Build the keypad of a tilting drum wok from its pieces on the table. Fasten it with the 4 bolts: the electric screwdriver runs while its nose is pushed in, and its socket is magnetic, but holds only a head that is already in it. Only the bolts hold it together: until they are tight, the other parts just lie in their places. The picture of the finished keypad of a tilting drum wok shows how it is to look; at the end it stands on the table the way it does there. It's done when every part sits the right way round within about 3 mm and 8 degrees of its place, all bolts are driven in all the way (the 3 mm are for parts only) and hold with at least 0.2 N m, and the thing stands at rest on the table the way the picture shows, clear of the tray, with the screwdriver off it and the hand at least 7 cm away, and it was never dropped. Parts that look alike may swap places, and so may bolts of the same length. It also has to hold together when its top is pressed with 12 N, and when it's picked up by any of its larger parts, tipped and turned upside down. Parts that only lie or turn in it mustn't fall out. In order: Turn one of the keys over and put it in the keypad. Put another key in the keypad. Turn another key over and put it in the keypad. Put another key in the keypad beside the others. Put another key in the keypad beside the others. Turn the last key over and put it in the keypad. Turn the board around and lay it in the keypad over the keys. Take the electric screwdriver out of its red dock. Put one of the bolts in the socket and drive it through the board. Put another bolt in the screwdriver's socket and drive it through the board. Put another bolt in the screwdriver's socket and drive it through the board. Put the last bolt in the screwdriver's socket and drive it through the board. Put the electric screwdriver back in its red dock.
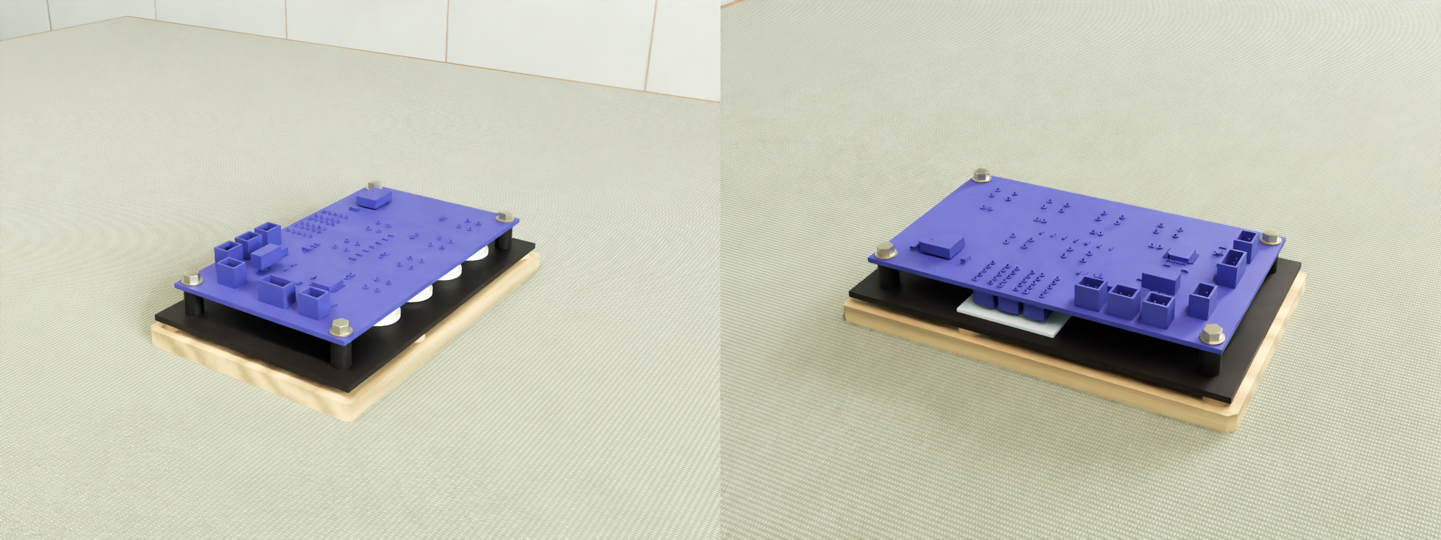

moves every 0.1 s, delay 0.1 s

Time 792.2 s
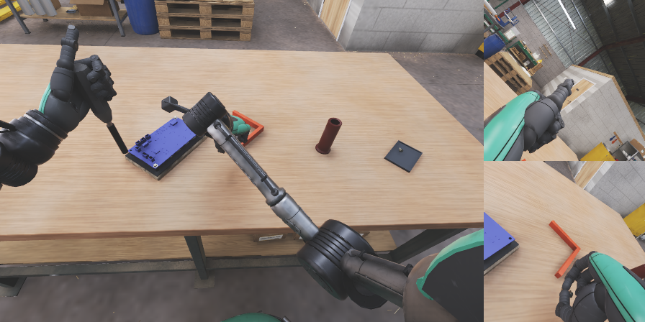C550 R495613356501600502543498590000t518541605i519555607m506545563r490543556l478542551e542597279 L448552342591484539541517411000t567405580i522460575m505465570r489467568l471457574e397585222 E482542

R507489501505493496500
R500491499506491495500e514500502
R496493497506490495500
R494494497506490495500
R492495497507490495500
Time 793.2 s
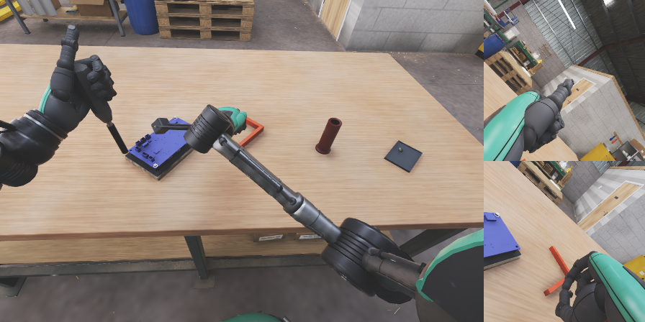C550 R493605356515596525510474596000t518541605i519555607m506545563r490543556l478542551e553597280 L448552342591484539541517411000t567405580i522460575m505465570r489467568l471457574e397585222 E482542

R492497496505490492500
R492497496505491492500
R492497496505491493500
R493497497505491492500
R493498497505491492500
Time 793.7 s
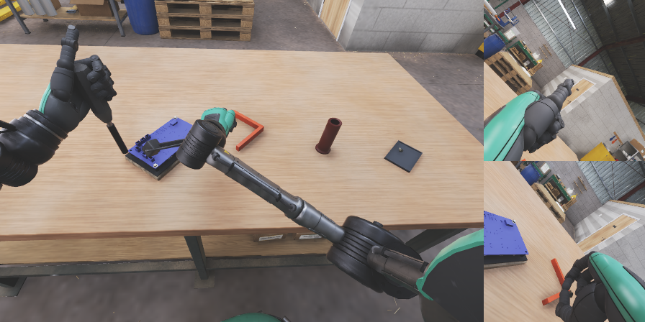C550 R489603354522590537490465593000t518541605i519555607m506545563r490543556l478542551e555596281 L448552342591484539541517411000t567405580i522460575m505465570r489467568l471457574e397585222 E482542

R492498497505491492500
R492498496505491492500
R493498496505491492500
R493499496505491491500
R493499497505491491500
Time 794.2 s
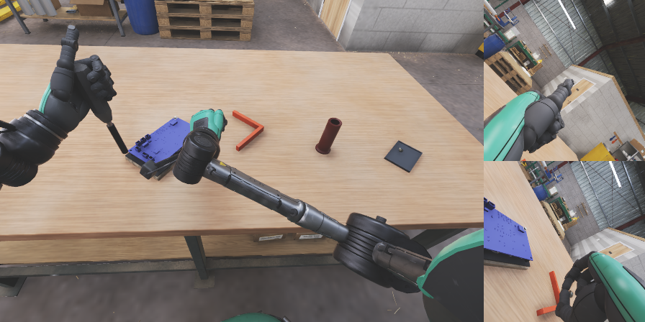C550 R485602353528582549469459586000t518541605i519555607m506545563r490543556l478542551e558595283 L448552342591484539541517411000t567405580i522460575m505465570r489467568l471457574e397585222 E482542

R493499497505492491500e505495506
R492499496504492491500
R492500496504492490500t501510496
R491500496504493490500
R491500496504493490500
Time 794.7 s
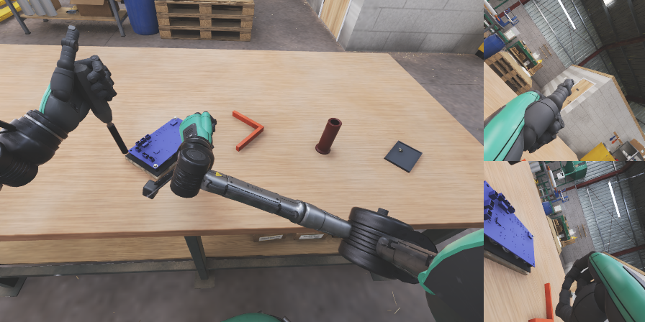C550 R481601352534572560450460576000t518541605i519555607m506545563r490543556l478542551e559593285 L448552342591484539541517411000t567405580i522460575m505465570r489467568l471457574e397585222 E482542

R491500496503493489500
R493500496503494489500 L500498501
R493499496503494489500 L501497503
R492500496503494489500 L502496507i500500497
R492500497503494489500 L503493512
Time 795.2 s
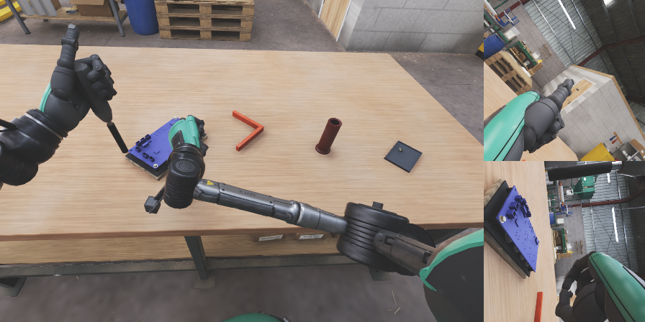C550 R477601350539561569434467567000t518541605i519555607m506545563r490543556l478542551e558592288 L448552343591484539541517411000t567405580i522460575m505465570r489467568l471457574e397585223 E482542

R492500497504494489500 L504490519
R492500497504494489500 L506486526499499500500
R492501498503494489500 L509482531498500500500
R493501498503494488500 L511480535498500500500
R493501497503495488500e496495507 L512480540498499500500
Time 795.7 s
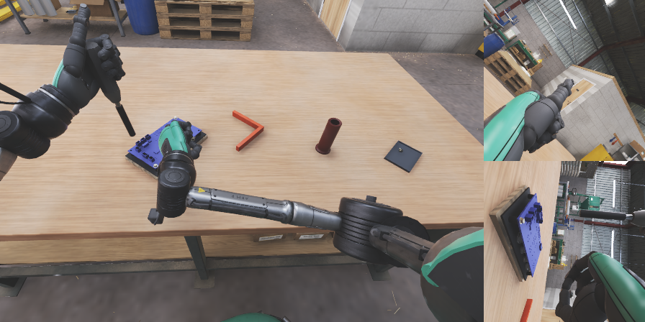C550 R473601349543548577421478557000t518541605i519555607m506545563r490543556l478542551e556590290 L451546354591483539541516410000t567405580i522460575m505465570r489467568l471457574e397580235 E482542

R493502496503495488500 L515481541497499499500
R493502496503496488500 L518481538496499499500
R492503496503496488500 L520484529496499499500
R492502496503497488500 L521488517496499498500
R492503497502497488500 L521495504495499498500
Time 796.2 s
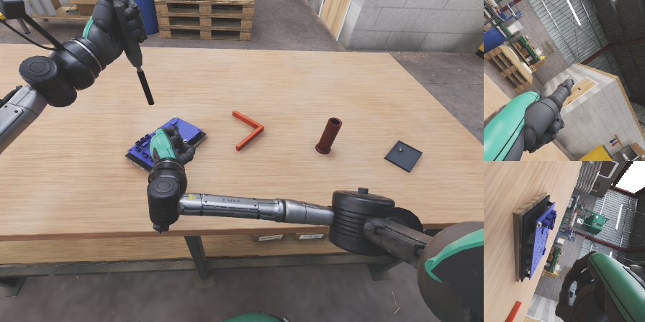C550 R469602348545533583413493550000t518541605i519555607m506545563r490543556l478542551e553588292 L459537373590483539542511410000t567405580i522460575m505465570r489467568l471457574e401568254 E482542

R492503497502497488500 L518501493495499498500
R492502498502497488500 L514508483496499499500
R493502497502498489500 L511514476497499499500
R494501497502498491500 L508516473497500499500e487502484
R494500497502498493500 L505516475m500499495
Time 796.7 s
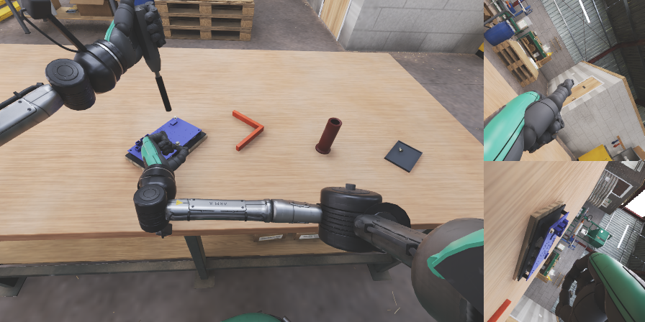C550 R465603347547519586412511546000t518541605i519555607m506545563r490543556l478542551e548587293 L468539369589481542543503410000t567405580i522460575m505466570r489467568l471457574e396558254 E482542

R496499499502498494500 L504514479e493509485
R498498500501499496500t501509496 L503512484
L502509489
R499499500500500499500 L502507494
L501503497499500500500
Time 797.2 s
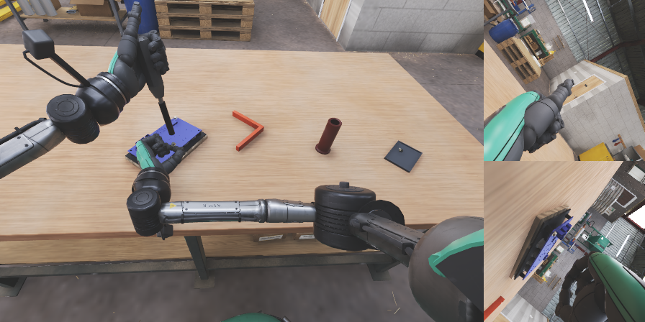C550 R463602346546513588412518544000t518541605i519555607m506545563r490543556l478542551e546586293 L470547359589482542543501410000t567405580i522460575m505466570r489467568l471457574e393563247 E482542

R500499500 L501501498
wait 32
Ri503486487
hold
hold
hold
hold
hold
hold
hold
hold
hold
hold
hold
hold
R500499499
R500500499501500500500 L500500498500499501500
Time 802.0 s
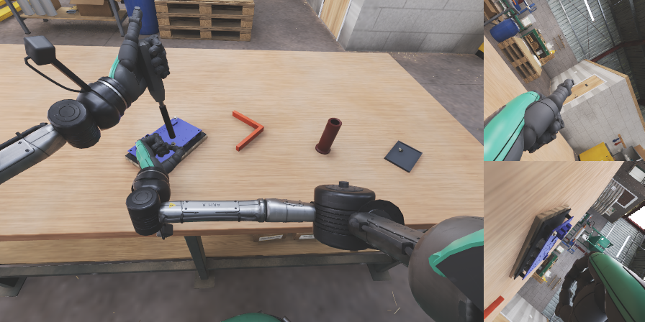C550 R463602347546512588412518544000t518541605i519555607m506545563r490543556l478542551e545586293 L470548358589482542543500410000t567405580i522460575m505466570r489467568l471457574e392563246 E482542

R500500499503499499500 L500501497500497501500
R500500500504499499500 L500501496499497501500
R501499501504499499500 L500502496499497501500
R501499501504499499500
hold
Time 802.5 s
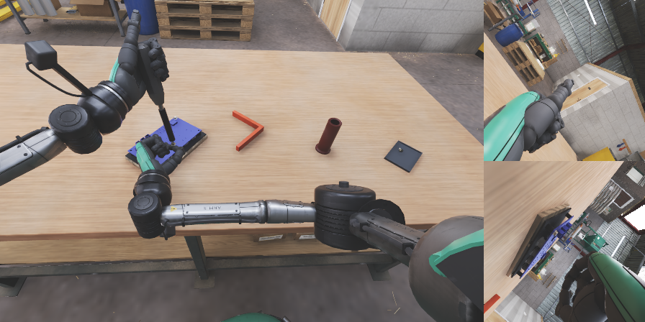C550 R463602347545507589412517544000t518541605i519555607m506545563r490543556l478542551e546586294 L470549357587482546547500412000t567405580i522460575m505466570r489467568l471457574e391561246 E482542

R500499500501500500500 L500499499
hold
hold
hold
hold
hold
L500499500
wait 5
Rt501509497
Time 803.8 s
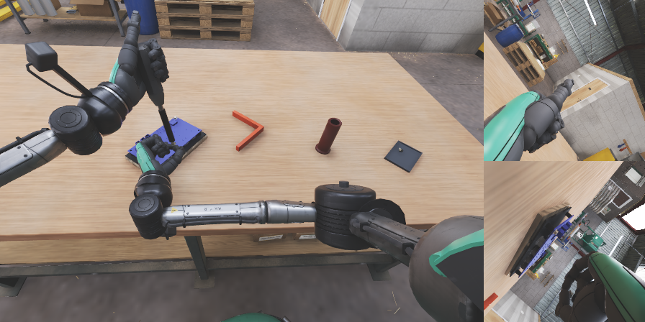C550 R463602347545506589412516544000t518541605i519555607m506545563r490543556l478542551e546586294 L469549357587482546547500412000t567405580i522460575m505466570r489467568l471457574e391561246 E482542

hold
hold
hold
hold
hold
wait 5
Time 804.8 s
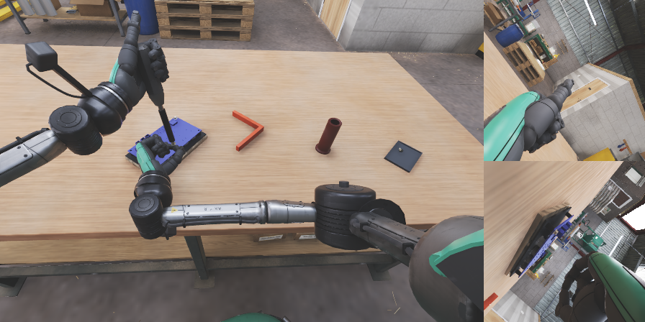C550 R463602347545506589412516544000t518540606i519555607m506545563r490543556l478542551e546586294 L469549357587482546547500412000t567405580i522460575m505466570r489467568l471457574e391561246 E482542

Rt501509496
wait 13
R500498500
R500496500500501499500
R500496500
R499497499
hold
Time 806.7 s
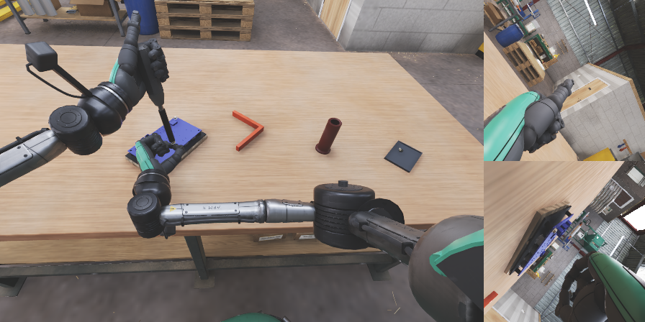C550 R463601347546505589412517544000t518540606i519555607m506545563r490543556l478542551e545586294 L469549357587482546547500412000t567405580i522460575m505466570r489467568l471457574e391561246 E482542

R500498499
R501498500
R501499501
hold
R500499501499500501500
